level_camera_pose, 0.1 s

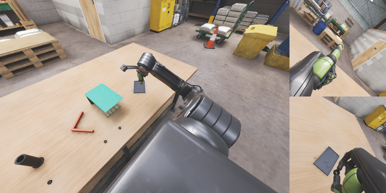R -25 431 498, 0 100 0, -19 0 98, 3, tips 18 34 106, 19 60 107, 6 45 63, -10 43 56, -22 42 51. L -568 243 102, 23 12 97, 97 -2 -23, 0, tips 65 -96 80, 22 -36 65, 5 -34 70, -11 -34 72, -28 -40 76. Base. Head -49 49. Camera 1364, 0 76 65, 100 0 0
R494608374500600500481500598003t500500500i500500500m500500500r500500500l500500500 L358561275523512597597498477000t500500500i500500500m500500500r500500500l500500500 B500500500 E500500

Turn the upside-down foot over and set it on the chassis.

R494608375500600500481500598001t501506497i501495498m500500501l501499501 L358560276523513596597498477000i500499497m500498493r500499495l500500498 B500526500 E501500
